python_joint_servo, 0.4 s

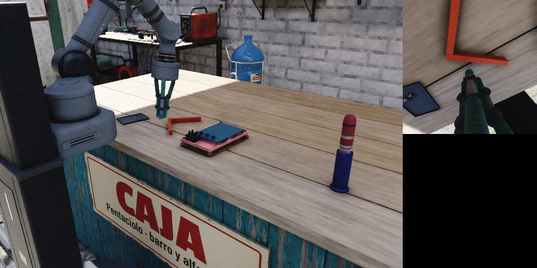R joints -56 68 31 111 -18 58 -39, 431 60 812, -19 0 -98, 23 -97 -5, 12. Torso joints 656. Base. Camera -362 -892 1242, 67 63 -38, 68 -73 -2
arm.servo_j([-0.985, 1.191, 0.533, 1.937, -0.317, 1.006, -0.675])
arm.gripper.move(0.012)
torso.move(0.656)
base.move(0.000, 0.000, 0.000)

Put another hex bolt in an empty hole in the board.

arm.servo_j([-0.677, 0.961, 0.734, 1.600, -0.513, 1.402, -1.237])
arm.gripper.move(0.007)
torso.move(0.659)
